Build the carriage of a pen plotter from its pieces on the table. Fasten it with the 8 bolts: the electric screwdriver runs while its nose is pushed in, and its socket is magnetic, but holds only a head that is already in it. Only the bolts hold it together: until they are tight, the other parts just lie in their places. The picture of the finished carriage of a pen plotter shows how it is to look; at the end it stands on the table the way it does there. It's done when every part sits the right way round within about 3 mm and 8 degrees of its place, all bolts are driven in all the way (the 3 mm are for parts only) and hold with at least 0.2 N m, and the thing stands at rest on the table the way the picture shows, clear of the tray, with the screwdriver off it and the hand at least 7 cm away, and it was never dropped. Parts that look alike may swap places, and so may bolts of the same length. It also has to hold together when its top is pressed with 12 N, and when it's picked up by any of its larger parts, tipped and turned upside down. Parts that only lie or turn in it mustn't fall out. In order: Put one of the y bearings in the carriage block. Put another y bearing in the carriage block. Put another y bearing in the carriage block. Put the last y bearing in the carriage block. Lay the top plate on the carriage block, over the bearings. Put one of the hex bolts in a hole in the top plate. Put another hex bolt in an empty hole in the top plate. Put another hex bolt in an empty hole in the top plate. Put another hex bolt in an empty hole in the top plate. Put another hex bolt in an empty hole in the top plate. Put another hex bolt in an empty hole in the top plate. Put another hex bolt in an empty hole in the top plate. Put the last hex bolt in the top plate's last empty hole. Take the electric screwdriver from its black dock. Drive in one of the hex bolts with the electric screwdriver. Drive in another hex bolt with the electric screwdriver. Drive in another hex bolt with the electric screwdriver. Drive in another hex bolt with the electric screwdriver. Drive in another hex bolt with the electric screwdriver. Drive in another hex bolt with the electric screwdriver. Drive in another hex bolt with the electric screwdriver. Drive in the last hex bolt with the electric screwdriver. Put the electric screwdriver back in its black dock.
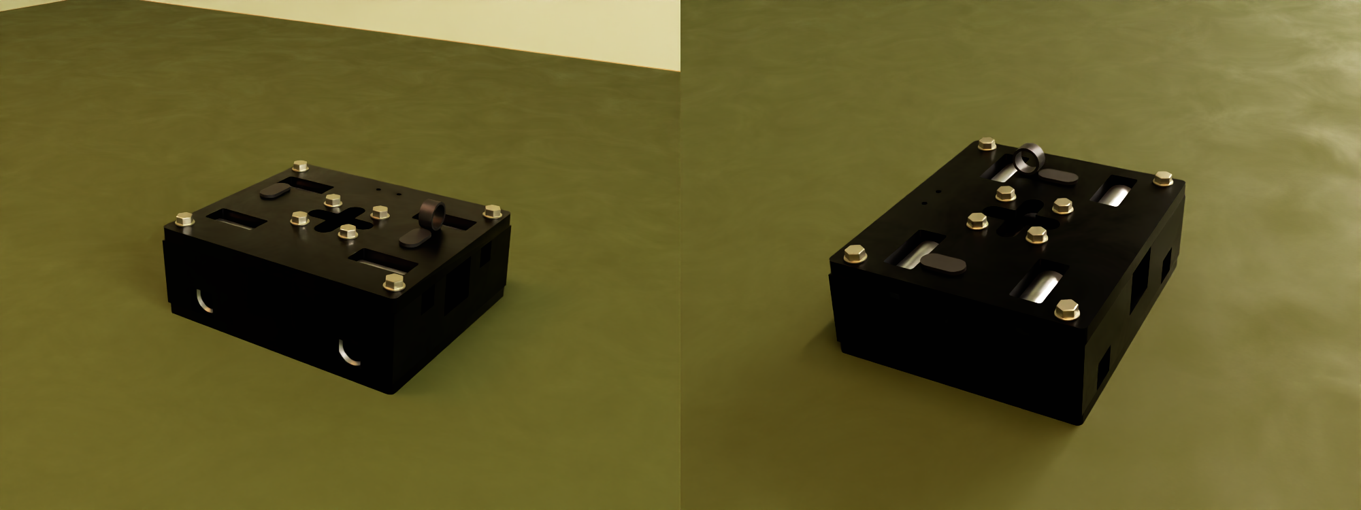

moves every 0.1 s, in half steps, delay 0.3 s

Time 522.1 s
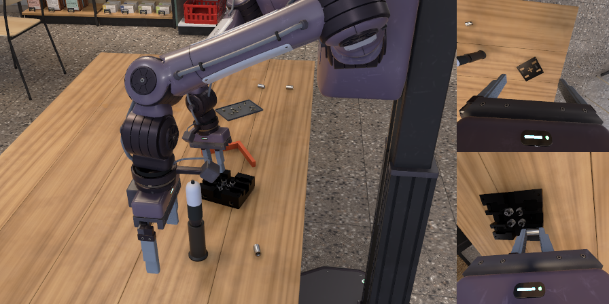C532 R487712560515599493410517541025e510614623 L470652416500600500484500401110e540552424

R500502502505500513500
R502504502504500509500e497494494
R503504504
R504504501
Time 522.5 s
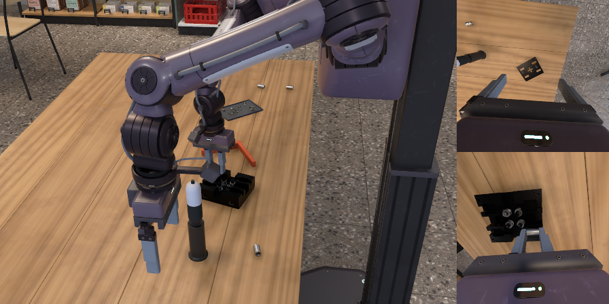C532 R487713560505600498409505542025e510613624 L470652416500600500484500401110e540552424

R504506501
R504506501
R502502502
R502504502
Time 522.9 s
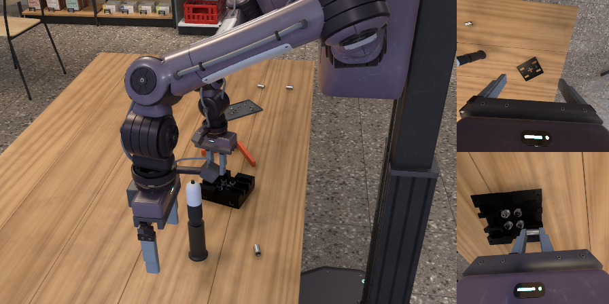C532 R487714560500600500409500542025e510613623 L470652416500600500484500401110e540552424

hold
hold
hold
hold
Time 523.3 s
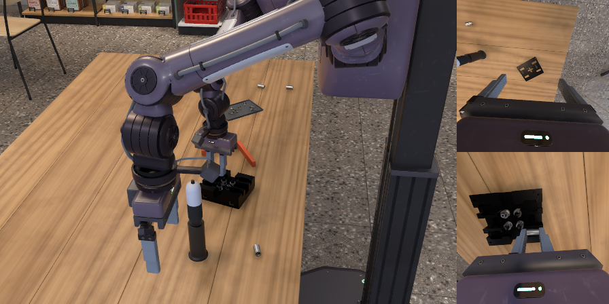C532 R487714560500600500409500542025e510613623 L470652416500600500484500401110e540552424

hold
hold
hold
hold
R502506502500500500514
R502506502500500500508
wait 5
